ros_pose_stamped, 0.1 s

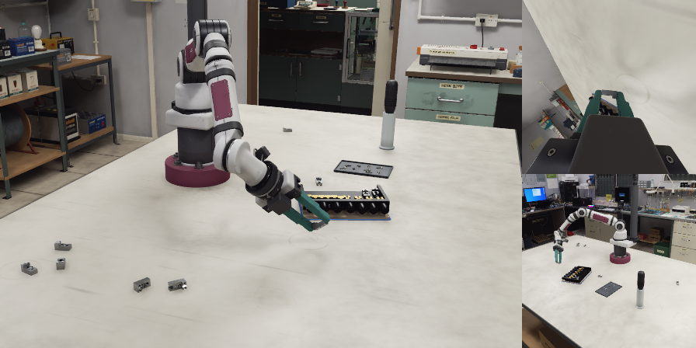R 396 -286 54, 51 55 -66, -79 0 -61, 28. Camera 661 -1350 532, -32 89 -33, 94 34 1
pose: {position: {x: 0.3964, y: -0.2862, z: 0.0541}, orientation: {x: -0.707, y: 0.575, z: -0.024, w: 0.411}}
gripper: {position: 0.0282}

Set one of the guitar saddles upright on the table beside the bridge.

pose: {position: {x: 0.3915, y: -0.2584, z: 0.0514}, orientation: {x: -0.620, y: 0.646, z: 0.069, w: 0.439}}
gripper: {position: 0.0006}
